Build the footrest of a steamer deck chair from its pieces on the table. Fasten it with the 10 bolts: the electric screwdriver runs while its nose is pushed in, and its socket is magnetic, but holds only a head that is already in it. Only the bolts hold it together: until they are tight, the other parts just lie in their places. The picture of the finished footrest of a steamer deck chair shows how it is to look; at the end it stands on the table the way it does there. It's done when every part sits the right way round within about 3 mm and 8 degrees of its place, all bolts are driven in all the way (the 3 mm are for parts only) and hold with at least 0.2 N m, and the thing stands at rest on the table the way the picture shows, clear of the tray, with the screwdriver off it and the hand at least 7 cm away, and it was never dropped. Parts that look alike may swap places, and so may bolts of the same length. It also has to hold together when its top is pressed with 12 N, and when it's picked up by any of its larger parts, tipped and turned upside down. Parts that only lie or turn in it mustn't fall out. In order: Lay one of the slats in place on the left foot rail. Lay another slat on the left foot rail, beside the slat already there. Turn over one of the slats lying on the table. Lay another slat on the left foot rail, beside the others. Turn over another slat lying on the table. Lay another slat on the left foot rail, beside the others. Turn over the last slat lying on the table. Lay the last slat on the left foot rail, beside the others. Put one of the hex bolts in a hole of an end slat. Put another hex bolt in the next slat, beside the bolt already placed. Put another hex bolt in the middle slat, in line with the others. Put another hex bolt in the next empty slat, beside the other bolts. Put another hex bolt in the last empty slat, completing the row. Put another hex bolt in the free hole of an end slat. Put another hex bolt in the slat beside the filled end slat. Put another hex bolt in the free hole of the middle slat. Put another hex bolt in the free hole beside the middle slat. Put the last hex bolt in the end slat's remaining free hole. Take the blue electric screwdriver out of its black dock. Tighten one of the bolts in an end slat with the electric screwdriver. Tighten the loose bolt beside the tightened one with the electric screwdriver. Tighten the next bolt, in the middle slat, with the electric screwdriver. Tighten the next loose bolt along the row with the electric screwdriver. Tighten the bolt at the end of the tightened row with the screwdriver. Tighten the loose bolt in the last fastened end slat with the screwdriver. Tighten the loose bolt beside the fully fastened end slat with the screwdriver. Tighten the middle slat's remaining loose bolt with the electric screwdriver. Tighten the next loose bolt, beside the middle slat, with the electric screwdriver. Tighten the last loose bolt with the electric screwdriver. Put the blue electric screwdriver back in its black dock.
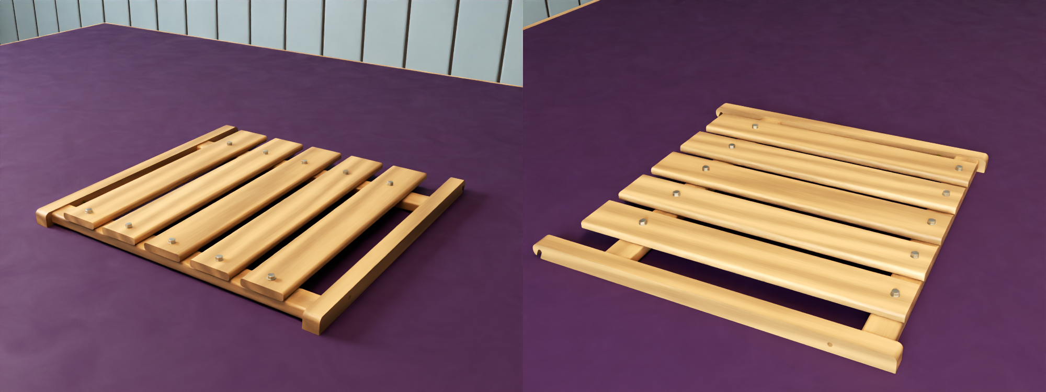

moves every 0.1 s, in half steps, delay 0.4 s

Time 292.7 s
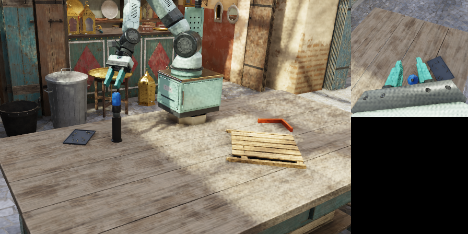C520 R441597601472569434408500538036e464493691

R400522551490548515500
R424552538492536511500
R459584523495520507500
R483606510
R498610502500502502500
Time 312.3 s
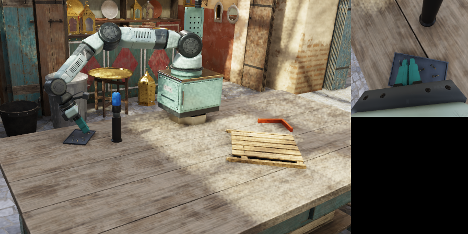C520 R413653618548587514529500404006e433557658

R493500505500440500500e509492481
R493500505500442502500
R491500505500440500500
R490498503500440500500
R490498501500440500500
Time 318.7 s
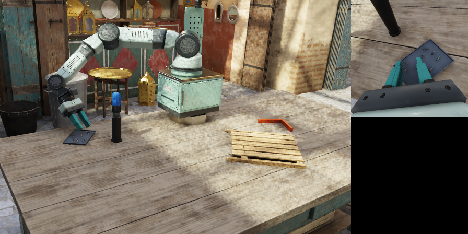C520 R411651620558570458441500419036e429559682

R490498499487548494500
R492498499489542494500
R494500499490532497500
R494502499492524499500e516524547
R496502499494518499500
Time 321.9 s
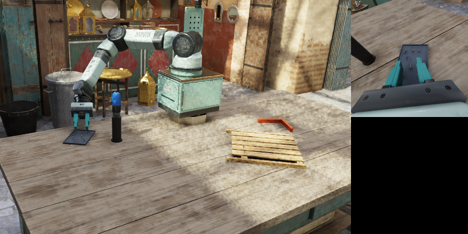C520 R407651618515550415401500483036e436567716

R501510496
R503510496
R501508496
R501508494
R501508496
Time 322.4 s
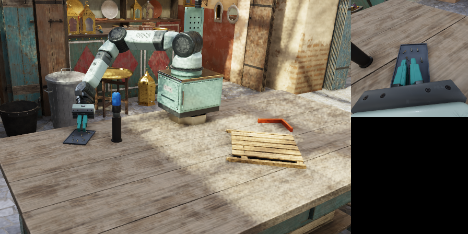C520 R408653617509550414401500490011e437569717

R500506498
R500506500
hold
R500500500
hold
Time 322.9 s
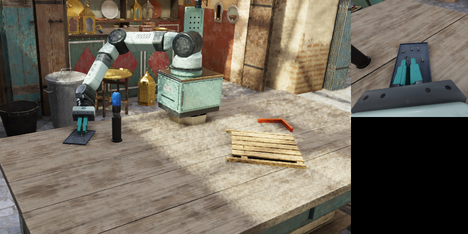C520 R408655616509550414401500490011e436571717

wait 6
R500500500500500500489
hold
hold
hold
hold
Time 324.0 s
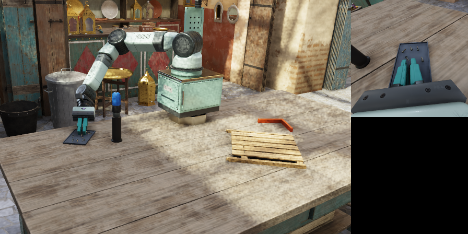C520 R408655616509550414400500490011e436571716

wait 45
R500496500
R502482500
R500464500
R500444500
R500426500
R500408500
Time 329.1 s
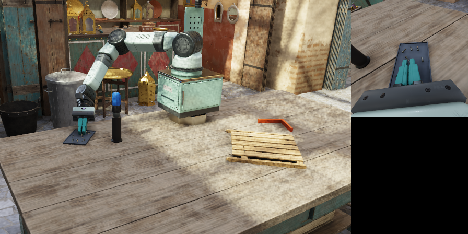C520 R408655616509550414400500490006e436571716

R500394500
R500388500
R500390500e521412507
R500390500
R504390499502498500500
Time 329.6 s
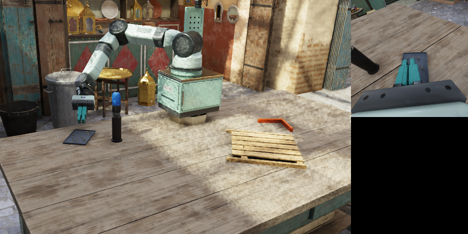C520 R408639616508550414400500490006e437557718

R515394490504500501500
R531408480510500501500
R557440463520500503500
R581474451526498504500e533408434
R592498444530500502500
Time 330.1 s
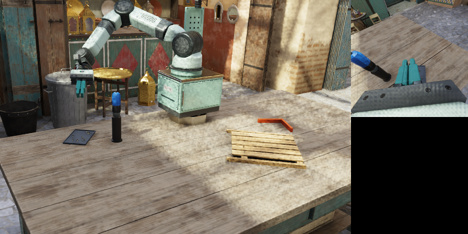C520 R408610616509551414400500490006e443532719

R592506444532500502500
R595506442532500502500
R594506446532500504500
R594506446534500505500
R592506448532500502500e584442372
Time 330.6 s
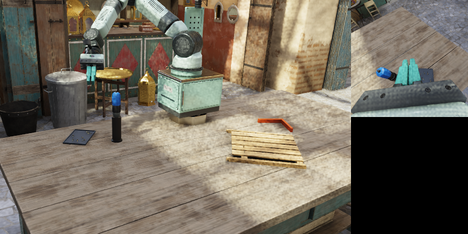C520 R424596606507565425400500490006e453507705

R585502451530500502500
R581502455528500504500
R577500454526498504500e583480410
R579502452526498504500
R579504454528500504500
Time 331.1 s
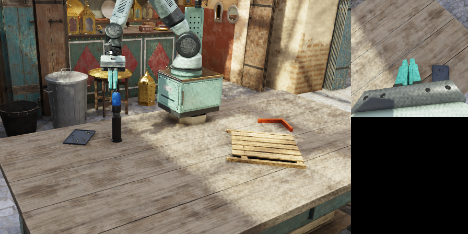C520 R448598591505584446400500490006e469489673

R589504454530500502500
R597502453530496502500e566510432
R601502457530490504500
R604502466527482506500
R610502477525470506500
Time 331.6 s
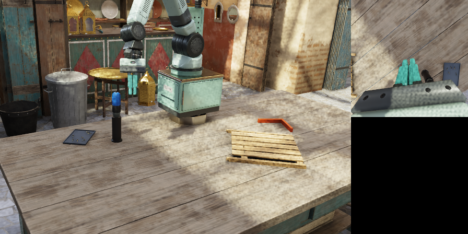C520 R469599580503595469401500490006e491484649

R604502492522460505500
R600500506516450504500e532504486
R588500520512446504500
R579500529506446503500
R572500534504444503500
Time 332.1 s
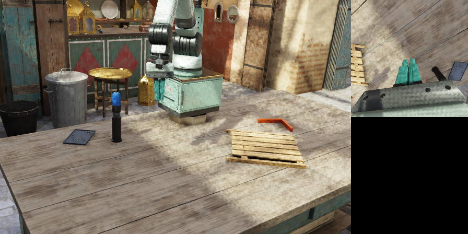C520 R495599570501600494403499477006e507487634

R568498534502444502500
R570500534504444503500
R568500532504446503500e516492512
R566500531502446502500
R566498531502444502500
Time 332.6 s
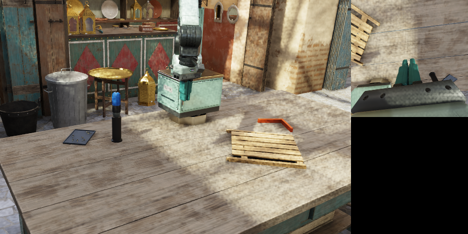C520 R518599575497600503424499435006e515486634

R568500532502444502500
R570500532502444502500
R568500532501446504500
R568500534499446504500
R566502533500444502500e517498506
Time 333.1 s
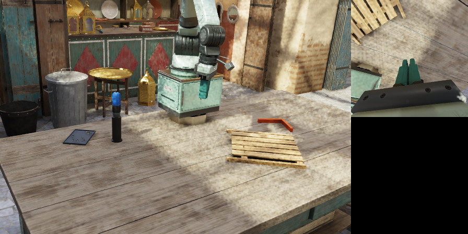C520 R535599583493600502466500406006e520484637

R568500532500444502500
R568500532499444504500
R571500530499444504500
R571500530500444502500
R571500530498446502500
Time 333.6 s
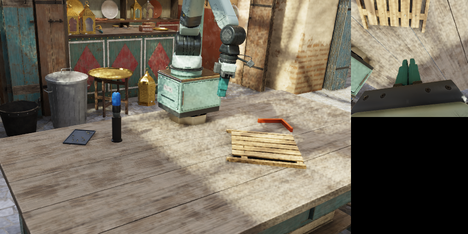C520 R554599592489599498516500401006e527482640

R569514530498446502500e526510489
R557544524498454502500
R544574520498464502500
R523594511498482500500
R509608505e558554445
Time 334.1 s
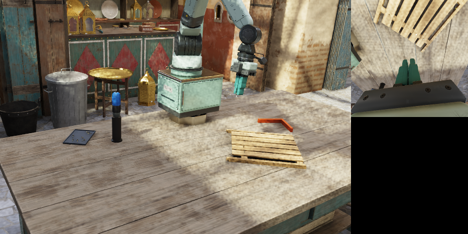C520 R572599600489599491563500422006e534483640

R502610500
R500606500500500500500
R500598500
R500582500e559554480
R500564500
